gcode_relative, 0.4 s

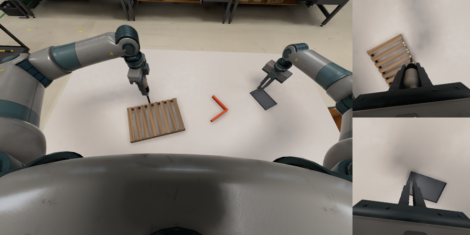R 646 -531 40, 0 0 -100, -78 -63 0, 10. L 517 170 172, 0 1 -100, 100 -3 0, 36. Base. Camera 117 0 709, 42 1 -91, 2 -100 0

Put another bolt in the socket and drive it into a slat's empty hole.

T2 G91 G1 X0.1 Y-0.1 Z-1.0 A0.0 B0.0 C0.0 S0.4
